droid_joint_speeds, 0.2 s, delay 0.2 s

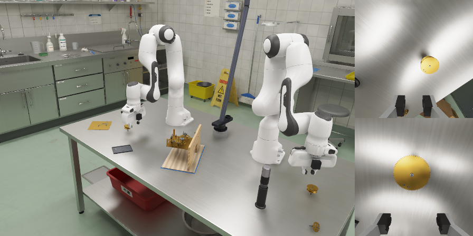R joints -47 7 31 165 -19 10 83, 394 -421 67, 0 1 -100, -98 -18 0, 66. L joints -70 -8 14 163 5 25 -18, 257 662 137, 0 -1 -100, -68 73 -1, 25. Camera 1508 967 858, -68 -62 -39, -68 73 3

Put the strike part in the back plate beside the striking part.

[0.00, 0.00, 0.00, 0.00, 0.00, 0.00, 0.00, 0.18, 0.13, -0.01, -0.25, -0.01, -0.07, 0.03, -1.22, 0.78]
